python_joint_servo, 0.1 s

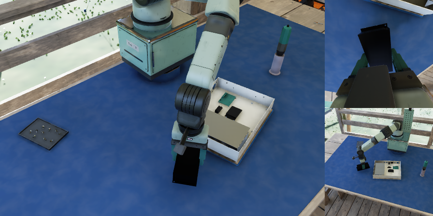R joints 2 69 -48 85 -121 -54 -14, 484 -308 89, 0 0 -100, 80 59 0, 69. Camera 876 -760 830, -55 49 -68, 67 74 0
arm.servo_j([0.029, 1.201, -0.832, 1.479, -2.113, -0.934, -0.247])
arm.gripper.move(0.069)

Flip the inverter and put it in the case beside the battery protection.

arm.servo_j([-0.076, 1.132, -0.878, 1.538, -2.136, -0.968, -0.128])
arm.gripper.move(0.059)
